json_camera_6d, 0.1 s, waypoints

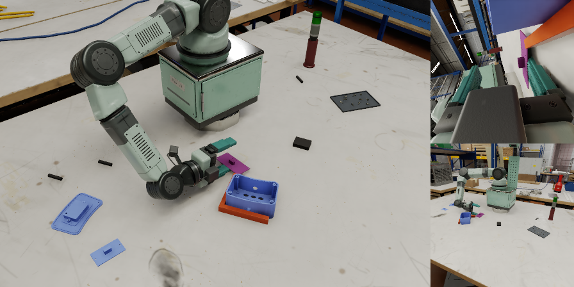R 37 33 1135, 73 -32 60, -10 82 56, 80. Camera 816, 0 -76 -65
{"arm": {"position": [0.037, 0.033, 1.135], "rotation": [0.674, 0.475, -0.566, -0.104, 0.819, 0.564], "gripper": 0.080}}

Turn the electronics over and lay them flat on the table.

{"arm": {"position": [0.032, 0.037, 1.132], "rotation": [0.661, 0.482, -0.575, -0.117, 0.823, 0.556], "gripper": 0.080}}
